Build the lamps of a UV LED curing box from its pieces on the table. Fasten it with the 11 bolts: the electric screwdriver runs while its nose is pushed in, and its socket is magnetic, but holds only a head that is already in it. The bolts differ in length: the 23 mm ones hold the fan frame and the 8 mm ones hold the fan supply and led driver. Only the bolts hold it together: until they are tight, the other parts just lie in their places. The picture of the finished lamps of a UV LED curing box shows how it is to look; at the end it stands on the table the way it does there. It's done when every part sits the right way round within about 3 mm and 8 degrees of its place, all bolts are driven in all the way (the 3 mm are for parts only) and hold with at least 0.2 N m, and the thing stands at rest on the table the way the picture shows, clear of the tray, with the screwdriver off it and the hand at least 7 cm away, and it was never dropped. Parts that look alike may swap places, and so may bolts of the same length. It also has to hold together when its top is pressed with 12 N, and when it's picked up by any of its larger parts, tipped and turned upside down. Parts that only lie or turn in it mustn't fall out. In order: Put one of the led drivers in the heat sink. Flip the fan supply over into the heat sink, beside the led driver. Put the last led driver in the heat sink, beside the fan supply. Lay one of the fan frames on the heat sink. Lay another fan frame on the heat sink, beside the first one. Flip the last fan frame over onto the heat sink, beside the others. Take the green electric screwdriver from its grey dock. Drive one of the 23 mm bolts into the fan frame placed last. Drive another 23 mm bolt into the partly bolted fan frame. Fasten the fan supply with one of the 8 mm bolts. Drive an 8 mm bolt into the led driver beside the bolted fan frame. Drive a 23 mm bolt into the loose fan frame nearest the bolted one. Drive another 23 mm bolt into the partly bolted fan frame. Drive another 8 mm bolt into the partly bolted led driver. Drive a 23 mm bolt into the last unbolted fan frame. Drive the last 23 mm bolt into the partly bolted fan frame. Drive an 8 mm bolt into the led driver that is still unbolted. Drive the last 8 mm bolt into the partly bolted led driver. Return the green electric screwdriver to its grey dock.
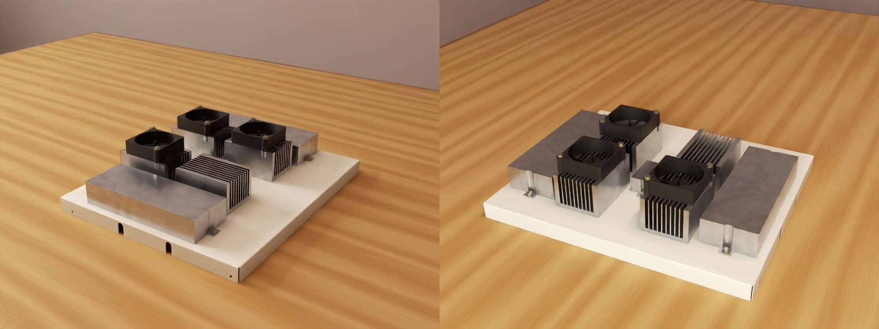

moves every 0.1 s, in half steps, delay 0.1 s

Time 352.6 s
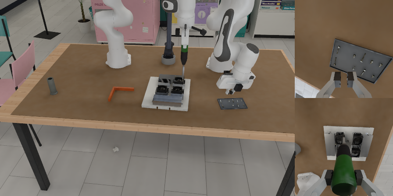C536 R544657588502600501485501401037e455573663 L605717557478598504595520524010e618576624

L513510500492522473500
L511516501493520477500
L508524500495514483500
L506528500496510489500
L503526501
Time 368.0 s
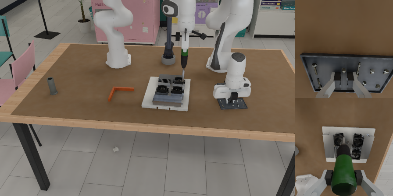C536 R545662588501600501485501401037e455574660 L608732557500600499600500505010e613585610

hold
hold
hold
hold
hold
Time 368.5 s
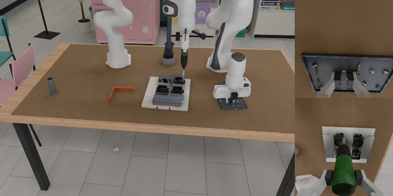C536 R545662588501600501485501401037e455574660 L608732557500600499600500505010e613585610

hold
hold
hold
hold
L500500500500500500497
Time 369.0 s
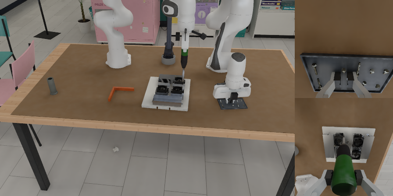C536 R545662588501600501485501401037e455574660 L608732557500600499600500505010e613585610

L500500500500500500507
hold
L500500500500500500497
hold
hold
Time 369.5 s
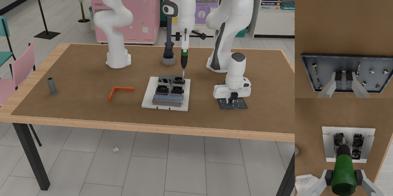C536 R545662588501600501485501401037e455574660 L608732557500600499600500505007e613585610

hold
hold
hold
hold
hold
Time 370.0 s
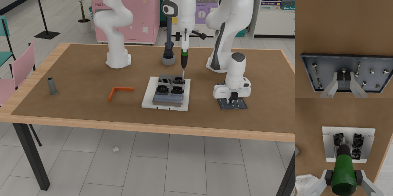C536 R545662588501600501485501401037e455574660 L608732557500600499600500505002e613585610

hold
hold
hold
hold
hold
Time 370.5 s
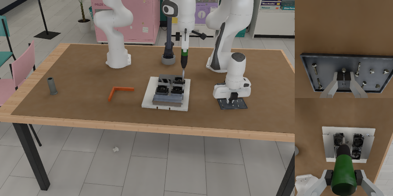C536 R545662588501600501485501401037e455574660 L608732557500600499600500505002e613585610

hold
R501500502 L500496500
L500490500
R501498502 L498476501
L498462501501500502500
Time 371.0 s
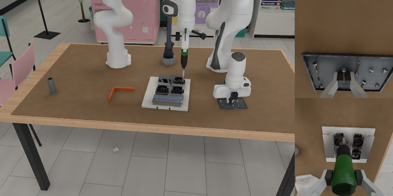C536 R545662588501600500485501401037e455574660 L608732557500600499600500505002e614584611

R500496500500500500500 L498452501502496506500
L496452501505490511500
L492464500508484519500
L487478500508478525500
R500498500 L485488500508474527500
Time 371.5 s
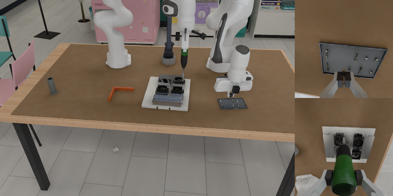C536 R545662588501600501485501401037e455574661 L607721557492600502599507512002e617578621

L483490499509474529500
L484492501511476528500
R498498501 L484492503513476527500
L485492505515476527500
R500498500 L487492506515476529500
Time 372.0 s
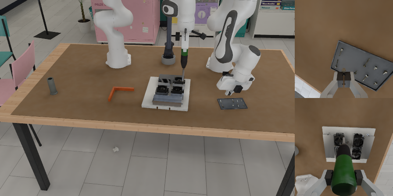C536 R545662588502600500485501401037e455574661 L603718557467594505589529535002e621578622

L487492506515478529500
R502500499 L487492506517478528500
L486494509519478528500
R500500500 L488492508521480527500
L486490509521482527500
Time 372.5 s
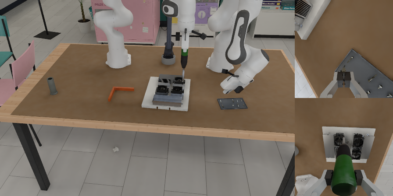C536 R545662588501600500485501401037e455574660 L599717559443582509570542558002e625578621

L486492510521482527500
L486492510523482526500
L488490508523482526500e532514488
L486490509525484528500
L486492509525486528500
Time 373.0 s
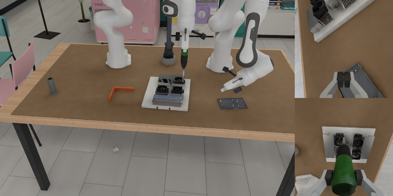C536 R545662588501600500485501401037e455574661 L595714561424564512548543576002e631581619

L485490507527488527500
L487490504527488525500
L487492506527488525500
L487490506527490527500
L487490506527492527500
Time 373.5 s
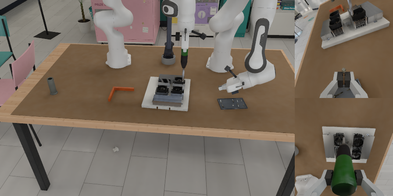C536 R545662588501600500485501401037e455574661 L591712563410541514529532590002e638586614

L487490506529492527500
L489490504529494527500
L487490504529496527500
L482492503526496523500
L478494505523496520500
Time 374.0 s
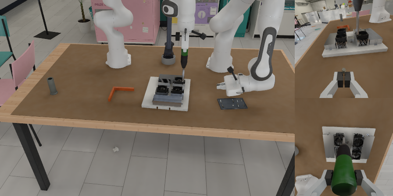C536 R545662588501600500485501401037e455574661 L588709565402515515517512598002e645593608

L475494506515498516500
L470496505510498512500
L474498504
L482500503
L492500502500500500500
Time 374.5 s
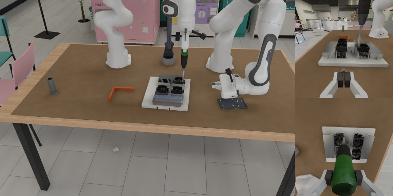C536 R545662588501600500485501401037e455574661 L581708566401501514514500599002e647598605

L496500501
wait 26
R500502500
hold
hold
R499504498
R499506498
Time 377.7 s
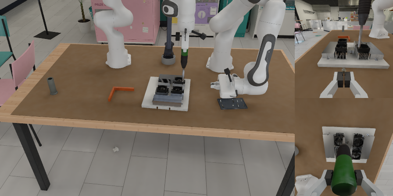C536 R545662588501600500485501401037e455574660 L580708566401501514514500599002e647598605

R497506499
R497506499
hold
R500506500
hold
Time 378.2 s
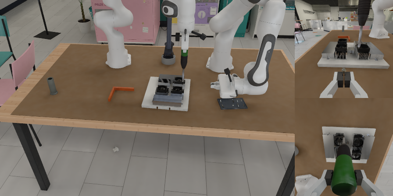C536 R544663588502600501485501401037e455574660 L580708566401501514514500599002e647598605

hold
R500506500
hold
hold
hold
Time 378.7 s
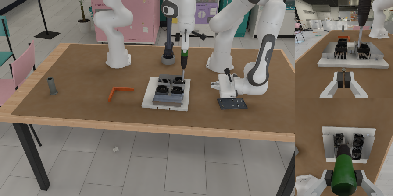C536 R545663588501600501485501401037e455574660 L580708566401501514514500599002e647598605

hold
hold
hold
R500506500
hold
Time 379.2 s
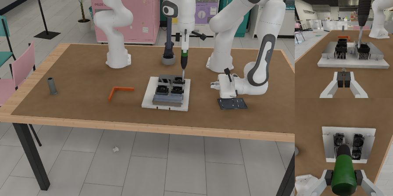C536 R545663588501600501485501401037e455574660 L580708566401501514514500599002e647598605

hold
R500504500
hold
hold
hold
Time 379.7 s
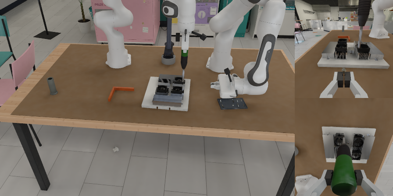C536 R545663588501600501485501401037e455574660 L580708566401501514514500599002e647598605

hold
hold
hold
hold
hold
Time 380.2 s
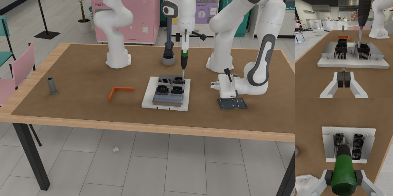C536 R545663588501600501485501401037e455574660 L580708566401501514514500599002e647598605

hold
hold
hold
hold
hold
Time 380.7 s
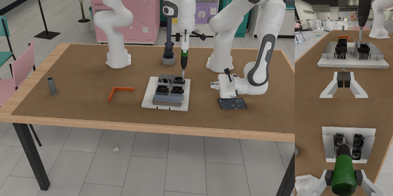C536 R545663588501600501485501401037e455574660 L580708566401501514514500599002e647598605

hold
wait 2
R500504500
hold
R500506500
R500508500
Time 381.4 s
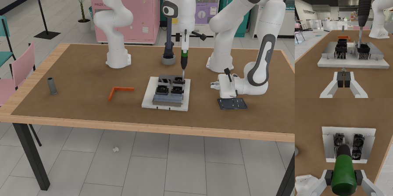C536 R545663588501600501485501401037e455574660 L580708566401501514514500599002e647598605

hold
hold
hold
hold
hold
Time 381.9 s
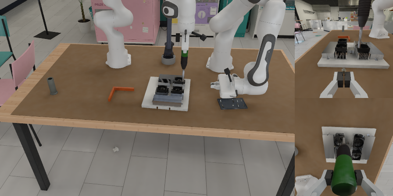C536 R545664588501600501485501401037e455574659 L580708566401501514514500599002e647598605

R500506500
hold
hold
R498506501
hold
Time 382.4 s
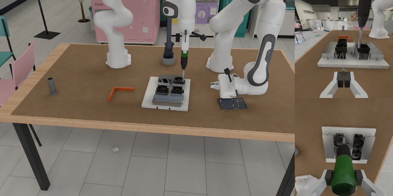C536 R545664588501600501485501401037e455574659 L580708566401501514514500599002e647598605

R500506500
hold
R500508500
hold
hold
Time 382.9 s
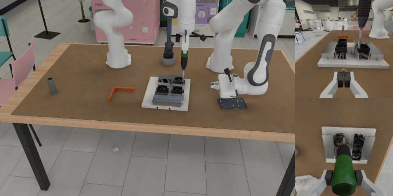C536 R545664588501600501485501401037e455574659 L580708566401501514514500599002e647598605

hold
hold
hold
R500508500
hold
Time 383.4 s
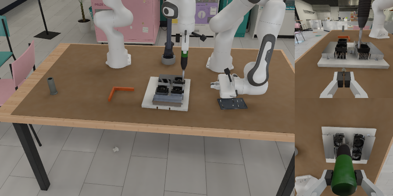C536 R545664588501600501485501401037e455574659 L580708566401501514514500599002e647598605

hold
hold
hold
hold
hold
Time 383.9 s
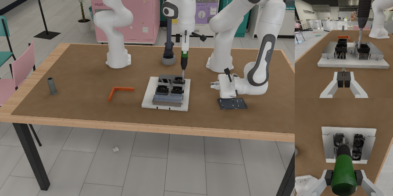C536 R545665588501600501486501401037e456574659 L580708566401501514514500599002e647598605

hold
hold
hold
hold
hold
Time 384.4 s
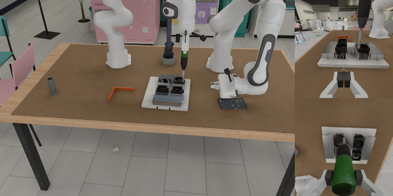C536 R545665588501600501485501401037e456574659 L580708566401501514514500599002e647598605

hold
hold
hold
hold
hold
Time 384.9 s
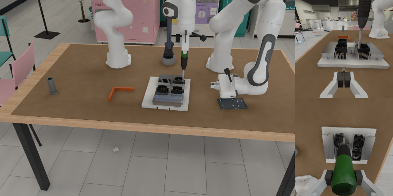C536 R545665588501600501485501401037e456574659 L580708566401501514514500599002e647598605

hold
hold
hold
hold
hold
